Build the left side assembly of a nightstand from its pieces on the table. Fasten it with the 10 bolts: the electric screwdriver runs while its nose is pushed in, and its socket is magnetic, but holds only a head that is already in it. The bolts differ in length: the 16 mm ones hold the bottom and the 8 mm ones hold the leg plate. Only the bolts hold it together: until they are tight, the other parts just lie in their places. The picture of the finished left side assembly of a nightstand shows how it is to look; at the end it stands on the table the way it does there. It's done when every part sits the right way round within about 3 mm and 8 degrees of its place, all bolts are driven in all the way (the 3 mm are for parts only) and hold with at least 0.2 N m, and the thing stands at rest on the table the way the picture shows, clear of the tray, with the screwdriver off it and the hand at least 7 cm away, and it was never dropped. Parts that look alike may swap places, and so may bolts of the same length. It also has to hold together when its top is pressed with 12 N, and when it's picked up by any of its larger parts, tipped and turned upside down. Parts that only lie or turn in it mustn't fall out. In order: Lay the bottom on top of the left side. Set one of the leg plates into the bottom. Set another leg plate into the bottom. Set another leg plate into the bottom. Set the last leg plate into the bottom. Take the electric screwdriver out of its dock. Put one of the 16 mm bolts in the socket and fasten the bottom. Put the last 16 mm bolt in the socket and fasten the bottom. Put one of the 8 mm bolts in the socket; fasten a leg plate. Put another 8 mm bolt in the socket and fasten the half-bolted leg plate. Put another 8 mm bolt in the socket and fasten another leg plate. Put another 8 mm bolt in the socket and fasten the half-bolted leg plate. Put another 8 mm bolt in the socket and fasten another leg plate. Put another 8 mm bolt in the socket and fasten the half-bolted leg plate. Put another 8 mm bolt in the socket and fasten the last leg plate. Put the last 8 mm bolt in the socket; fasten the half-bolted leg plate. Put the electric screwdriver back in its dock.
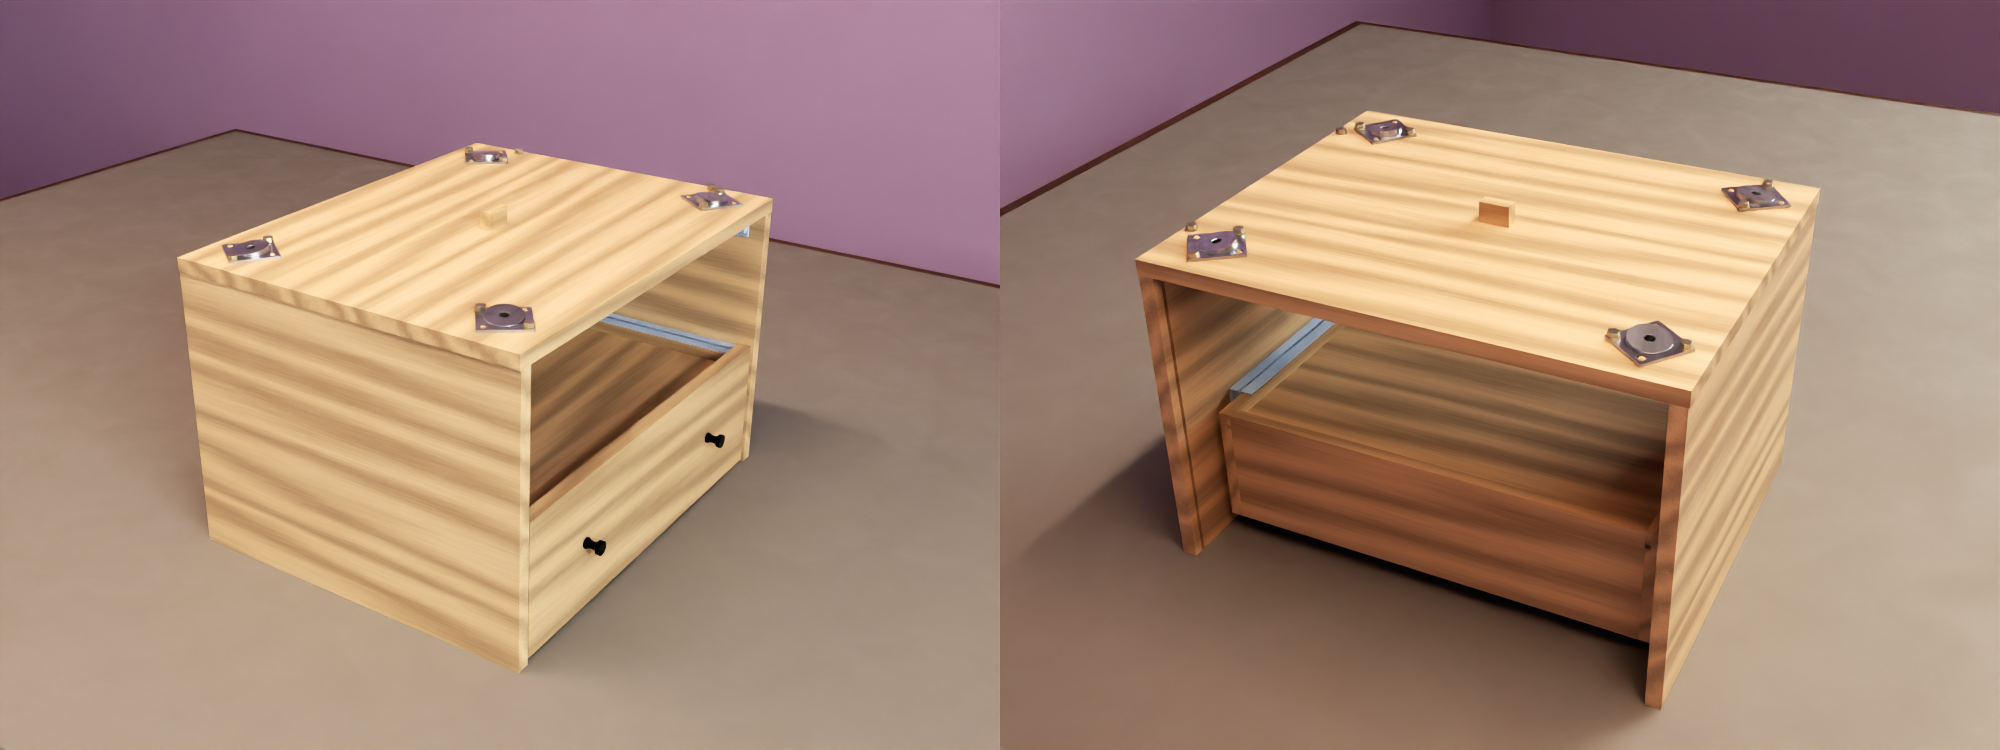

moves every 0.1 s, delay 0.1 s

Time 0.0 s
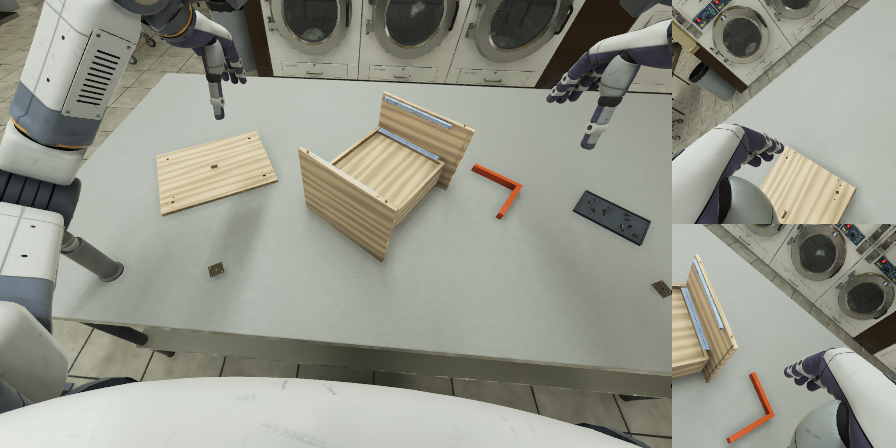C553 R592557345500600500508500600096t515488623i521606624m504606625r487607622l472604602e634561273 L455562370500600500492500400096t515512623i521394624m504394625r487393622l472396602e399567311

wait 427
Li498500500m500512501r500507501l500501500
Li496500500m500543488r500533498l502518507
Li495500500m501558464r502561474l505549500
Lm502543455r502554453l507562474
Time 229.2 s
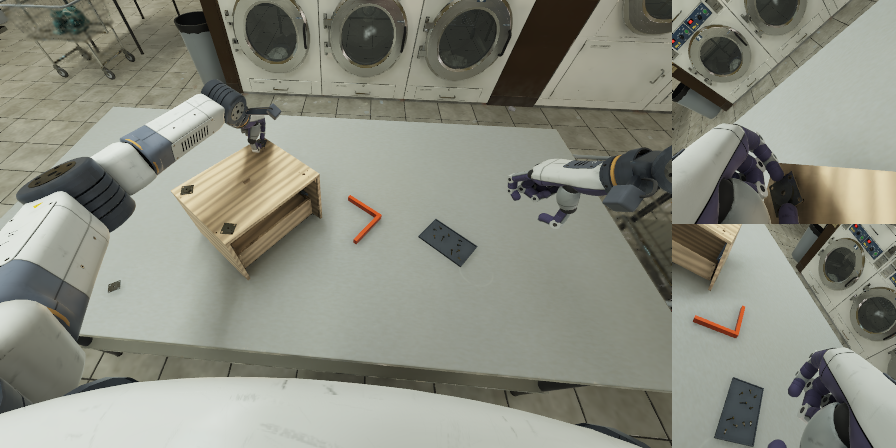C553 R594600333500600500450500586027t516518606i516576608m506544574r490540566l479539560e642567241 L447626416497600502492501400013t517472606i517434608m506456567r490458559l478460554e411572316

L500503501
L500503500e500498501
L500503500
hold
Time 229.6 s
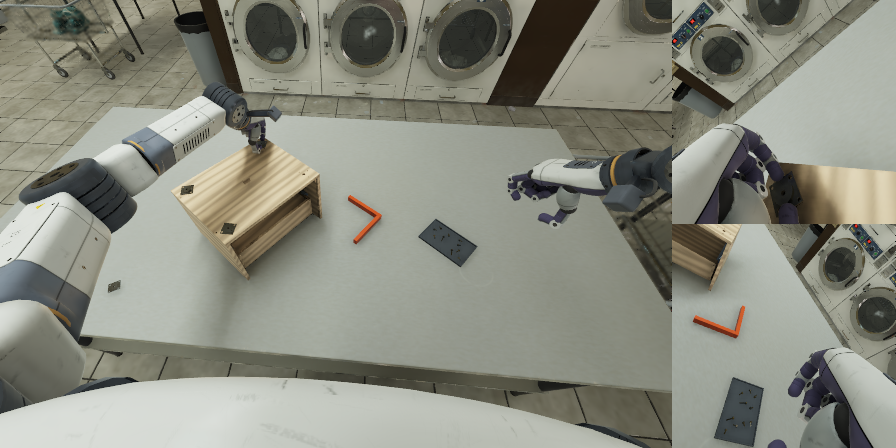C553 R594600333500600500450500586027t516518606i516576608m506544574r490540566l479539560e642567241 L447628416497600502493502400013t517472606i517434608m506456567r490458559l478460554e411573316

hold
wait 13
Li500503498
hold
L500501500
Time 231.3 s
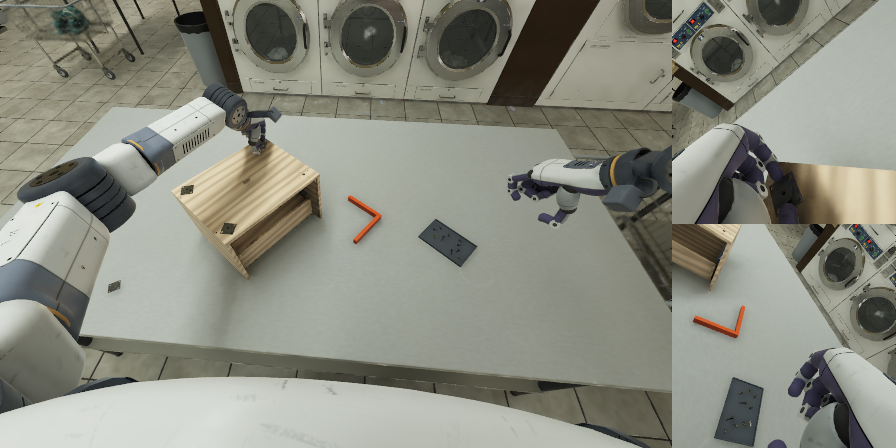C553 R594600333500600500450500586027t516518606i516576608m506544574r490540566l479539560e642567241 L447628416497600502493502400013t517472606i517434607m506456567r490458559l478460554e411572316

L500502500
L500504500
L500505500
L500506500t500499500i500502500
Lt500500501i500501500
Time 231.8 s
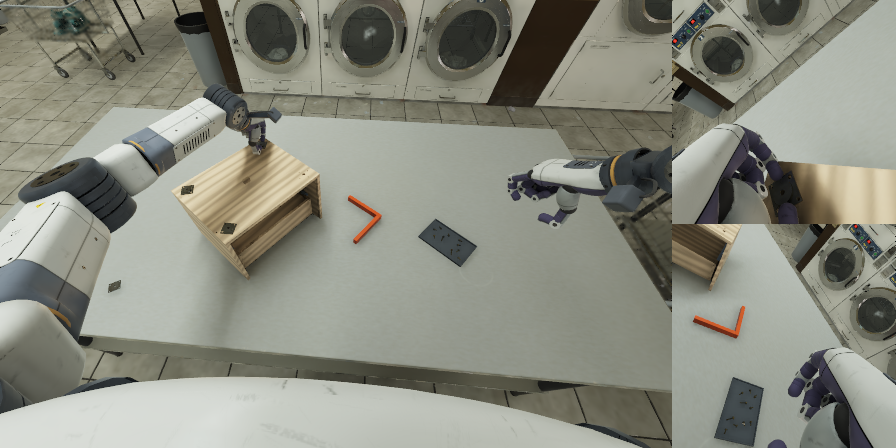C553 R594600334499600500450500586027t516518606i516576608m506544574r490540566l479539560e642567241 L446628416497600503493502400012t517472606i517433607m506456567r490458559l478460554e411573316

Lt500502500i500498500
L500507500
hold
Lt500504501i499497501
Lt500504502i499496501
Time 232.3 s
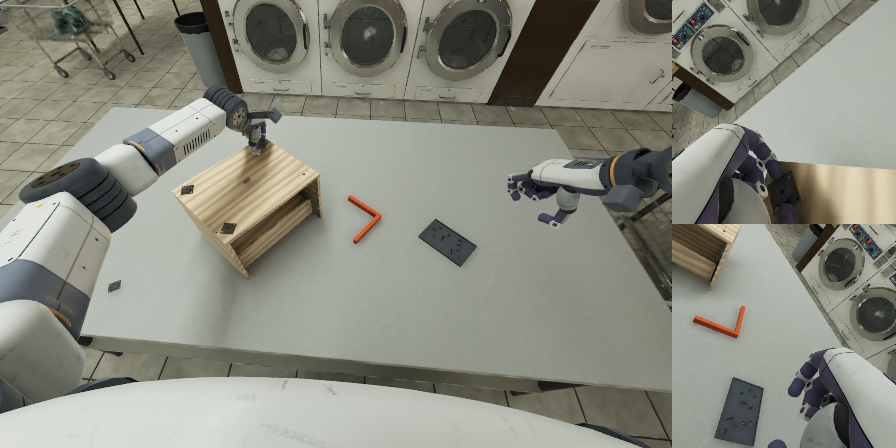C553 R594600334499600500450500586027t516518606i516576608m506544574r490540566l479539560e642567241 L447629416497600503493502400013t517473605i518433606m506456567r490458559l478460554e411573316

L500507500t500505502
Lt500509503i499492502m500500503r500500502l500500502
Lt500510503i499492502m500501505r500502503l500500503
Lt500510503i498492502m500501505r500502504
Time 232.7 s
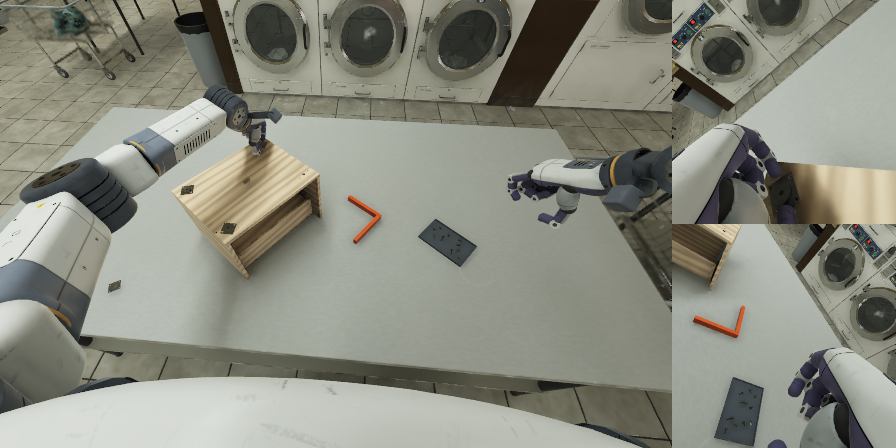C553 R594600334499600500450500586027t516518606i516576608m506544574r490540566l479539560e642567241 L447629417497600503493503400017t516475605i517430606m506456567r490458560l478460554e411573317

Li499495502m500500504r500501504l501501504
Lt499510501i499494501r500500503
L499508499t499510501m500500502r500499502
Lt500510500
